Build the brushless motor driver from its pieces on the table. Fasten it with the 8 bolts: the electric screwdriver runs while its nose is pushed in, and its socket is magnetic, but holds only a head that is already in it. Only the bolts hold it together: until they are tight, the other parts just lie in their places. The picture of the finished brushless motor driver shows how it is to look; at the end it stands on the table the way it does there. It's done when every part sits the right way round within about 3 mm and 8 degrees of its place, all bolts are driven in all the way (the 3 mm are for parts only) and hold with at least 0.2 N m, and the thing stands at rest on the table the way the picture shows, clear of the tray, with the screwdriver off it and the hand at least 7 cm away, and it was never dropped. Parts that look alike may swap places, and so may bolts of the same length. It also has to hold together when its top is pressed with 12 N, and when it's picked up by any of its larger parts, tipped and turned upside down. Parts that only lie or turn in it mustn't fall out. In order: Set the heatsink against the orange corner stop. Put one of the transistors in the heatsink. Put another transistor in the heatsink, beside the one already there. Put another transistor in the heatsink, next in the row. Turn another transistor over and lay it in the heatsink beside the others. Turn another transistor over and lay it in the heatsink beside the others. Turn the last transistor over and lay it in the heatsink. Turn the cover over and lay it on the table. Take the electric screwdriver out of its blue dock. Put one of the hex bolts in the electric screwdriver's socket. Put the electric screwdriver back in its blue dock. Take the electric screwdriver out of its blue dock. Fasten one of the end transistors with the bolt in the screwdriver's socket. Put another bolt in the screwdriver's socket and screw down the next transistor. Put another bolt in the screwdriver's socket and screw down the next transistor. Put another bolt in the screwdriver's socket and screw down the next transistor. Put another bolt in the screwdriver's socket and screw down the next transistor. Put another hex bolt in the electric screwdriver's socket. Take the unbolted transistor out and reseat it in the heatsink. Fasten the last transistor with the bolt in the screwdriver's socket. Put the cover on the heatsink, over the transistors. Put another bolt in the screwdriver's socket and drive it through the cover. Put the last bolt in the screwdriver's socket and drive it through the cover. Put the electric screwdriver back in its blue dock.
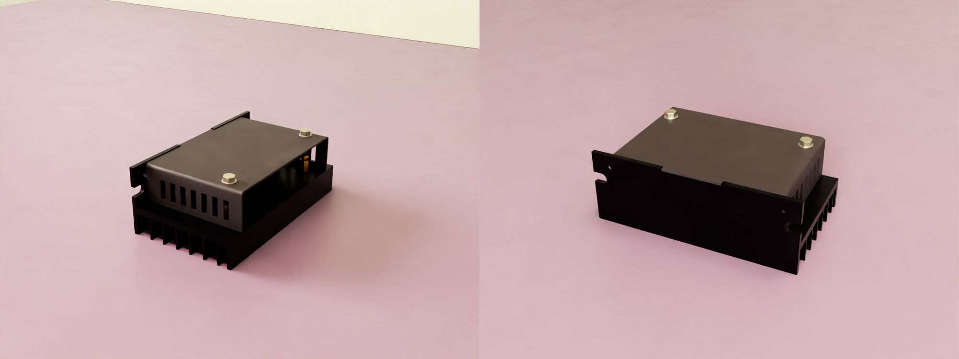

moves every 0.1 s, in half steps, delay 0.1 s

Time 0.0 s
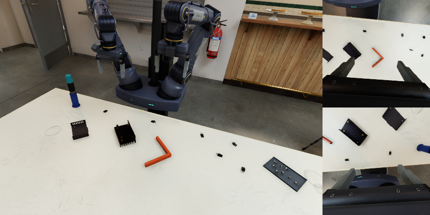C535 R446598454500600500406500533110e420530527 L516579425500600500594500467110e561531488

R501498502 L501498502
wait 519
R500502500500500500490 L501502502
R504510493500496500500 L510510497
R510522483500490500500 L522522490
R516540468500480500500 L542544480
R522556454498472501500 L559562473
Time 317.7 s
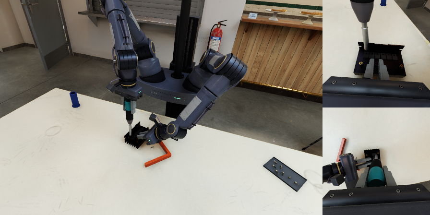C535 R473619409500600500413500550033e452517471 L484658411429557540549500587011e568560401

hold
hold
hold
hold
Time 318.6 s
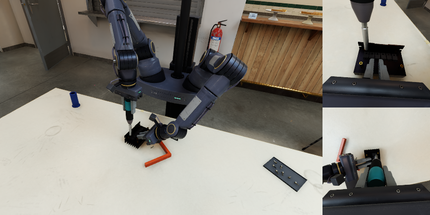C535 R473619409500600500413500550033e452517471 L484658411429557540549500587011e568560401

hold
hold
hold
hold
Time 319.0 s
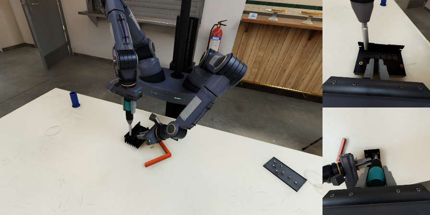C535 R473619409500600500413500550033e452517471 L484658411429557540549500587011e568560401

hold
hold
hold
hold
hold
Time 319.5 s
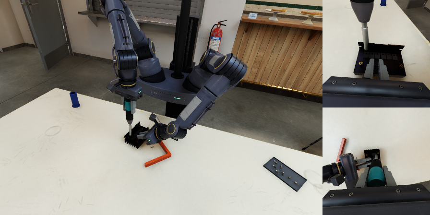C535 R473619409500600500413500550033e452517471 L484658411429557540549500587011e568560401

hold
hold
hold
hold
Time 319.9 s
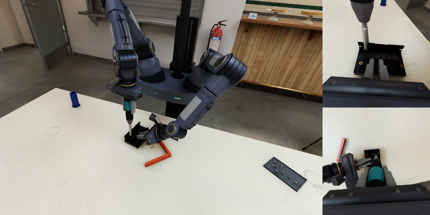C535 R473619409500600500413500550033e452517471 L484658411429557540549500587011e568560401

hold
hold
hold
hold
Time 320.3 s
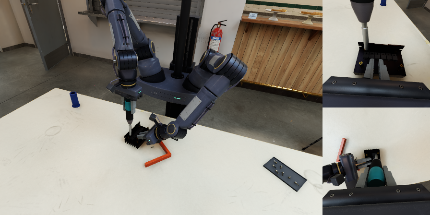C535 R473619409500600500413500550033e452517471 L484658411429557540549500587011e568560401

hold
hold
hold
hold
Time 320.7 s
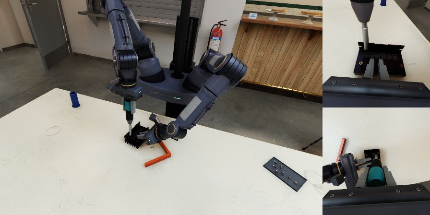C535 R473619409500600500413500550033e452517471 L484658411429557540549500587011e568560401

hold
hold
hold
hold
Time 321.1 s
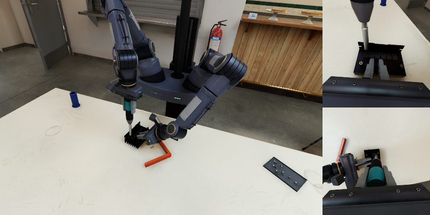C535 R473619409500600500413500550033e452517471 L484658411429557540549500587011e568560401

hold
hold
hold
hold
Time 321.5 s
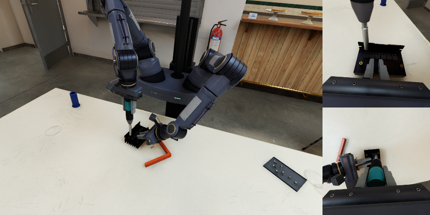C535 R473619409500600500413500550033e452517471 L484658411429557540549500587011e568560401

hold
hold
hold
hold
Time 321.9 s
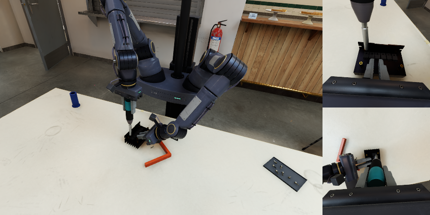C535 R473619409500600500413500550033e452517471 L484658411429557540549500587011e568560401

hold
hold
hold
hold
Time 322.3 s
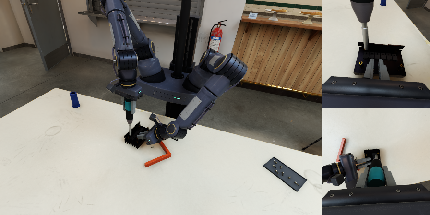C535 R473619409500600500413500550033e452517471 L484658411429557540549500587011e568560401

hold
hold
hold
hold
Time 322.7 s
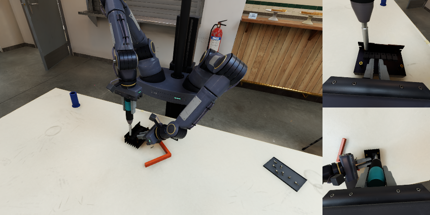C535 R473619409500600500413500550033e452517471 L484658411429557540549500587011e568560401

hold
hold
hold
hold
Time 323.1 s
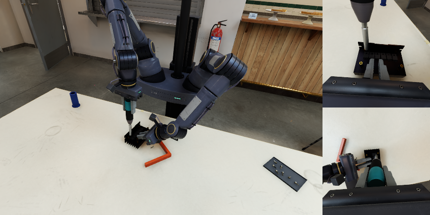C535 R473619409500600500413500550033e452517471 L484658411429557540549500587011e568560401

hold
hold
hold
hold
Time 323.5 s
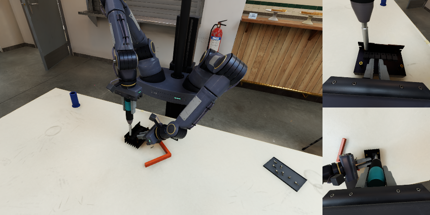C535 R473619409500600500413500550033e452517471 L484658411429557540549500587011e568560401

hold
hold
hold
hold
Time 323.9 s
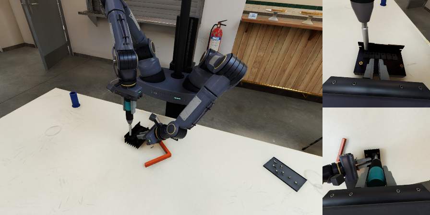C535 R473619409500600500413500550033e452517471 L484658411429557540549500587011e568560401

hold
hold
hold
hold
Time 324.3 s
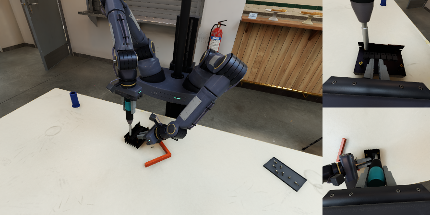C535 R473619409500600500413500550033e452517471 L484658411429557540549500587011e568560401

hold
hold
hold
hold
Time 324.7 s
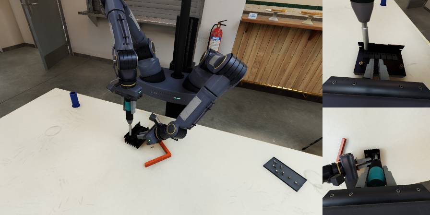C535 R473619409500600500413500550033e452517471 L484658411429557540549500587011e568560401

hold
hold
hold
hold
hold
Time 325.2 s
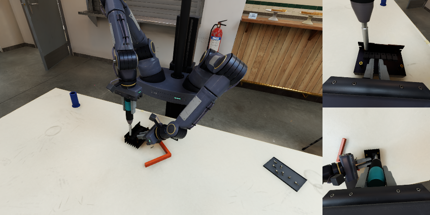C535 R473619409500600500413500550033e452517471 L484658411429557540549500587011e568560401

hold
hold
hold
hold
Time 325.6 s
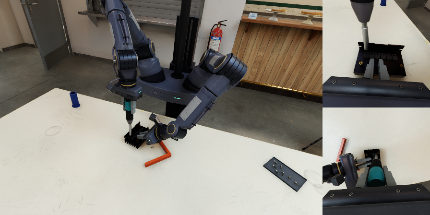C535 R473619409500600500413500550033e452517471 L484658411429557540549500587011e568560401

hold
hold
hold
hold
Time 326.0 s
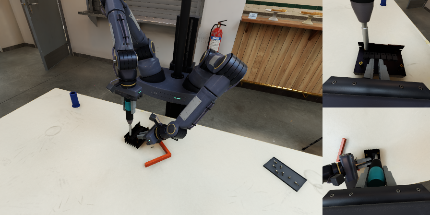C535 R473619409500600500413500550033e452517471 L484658411429557540549500587011e568560401

hold
hold
hold
hold
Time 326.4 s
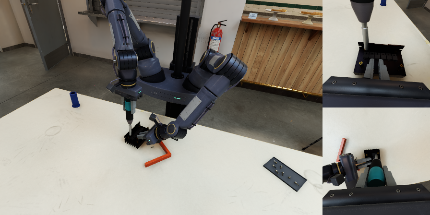C535 R473619409500600500413500550033e452517471 L484658411429557540549500587011e568560401

hold
hold
hold
hold
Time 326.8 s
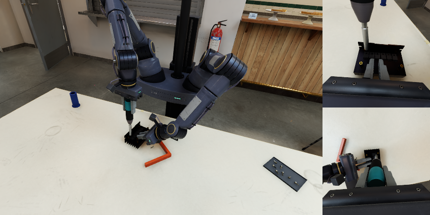C535 R473619409500600500413500550033e452517471 L484658411429557540549500587011e568560401

hold
R500494500 L501498502
R500484500 L502492501
R500468500 L508476500
R501450502 L517456495
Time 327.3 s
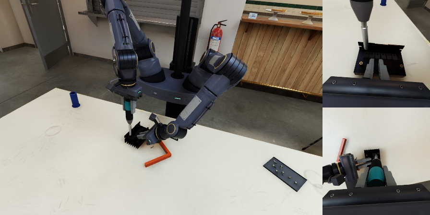C535 R473618408500600501413500550033e452517471 L484658411429558540549500587011e568560402

R496446507 L524448491494502502500
R488456518 L527452486486508502500
R476478534 L525466487473516501500
R463504552 L516482489459526503500
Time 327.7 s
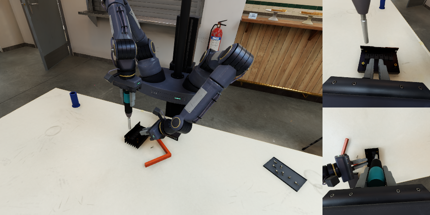C535 R472609410500600500413500550033e451514477 L488649409429559539551504586011e572551404

R452524566 L510496491449532504500
R445534572 L506502490445536503500
R445532572 L506506492448538500500
R447530569500500500500 L508506492450540500500
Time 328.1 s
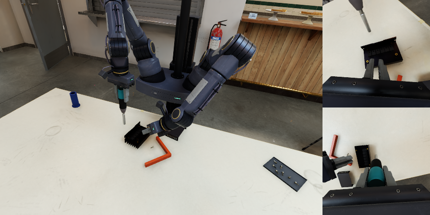C535 R463613422500600500413500550033e448511486 L491647406436570532567532567011e572544407

R454524559e479496537 L510506491449542498500
R466516543 L510504493449542498500
R480510526 L509504493453544495500
R493502512 L508504492454546492500
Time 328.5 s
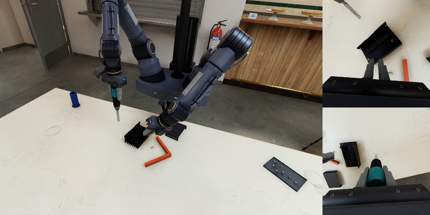C535 R453618434500600500413500550033e444510494 L492648404444580522582549529011e569539410

L508502492456546492500
R502496501 L510502491458548491500
L512504490461548488500
L510504491461550486500
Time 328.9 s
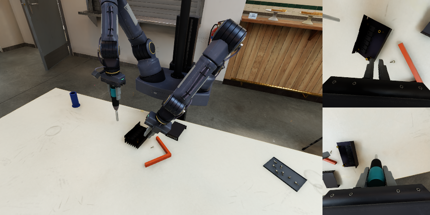C535 R452619435500600500413500550033e444510495 L494649402455588512587547484011e563534414

L510504493463552486500
L510504493465552485500
L510502491466552483500
L510502491470552481500
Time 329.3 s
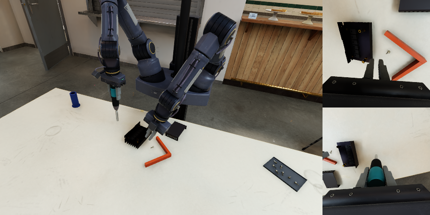C535 R452619435500600500413500550033e444510495 L496650400465594503579531447011e555530420

L510504493472550481500
L511510495476546482500
L508514498484532486500
L506516498492516492500
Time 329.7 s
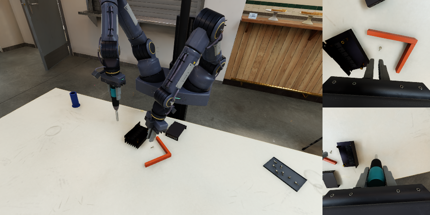C535 R452619435500600500413500550033e444510495 L497651399477597493556507417011e546528425

L504514499
hold
hold
hold
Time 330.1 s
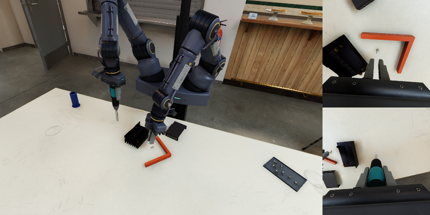C535 R452619435500600500413500550033e444510495 L498655398481598490546500411011e543530426

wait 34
L501502502
L501510502500504500500
L502520501500506500500
L502530501500508500500
